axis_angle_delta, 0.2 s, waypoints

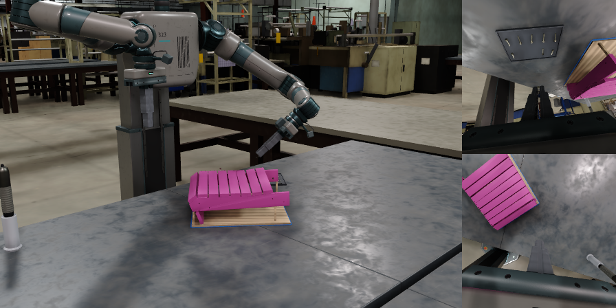R 508 -380 313, 0 0 -100, 18 -98 0, 0. L 454 161 115, -41 -62 -67, 82 -57 2, 6. Base. Camera 1766 -1171 582, -72 65 -24, 67 74 -1

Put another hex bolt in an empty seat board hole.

right position: 0.0 -0.1 0.0; rotation: 0.57 -0.05 -0.82 0.4; gripper: 0.0
left position: 0.8 -8.4 4.2; rotation: 0.75 -0.66 -0.03 19.5; gripper: 0.0
base: 0.0 0.0 0.0
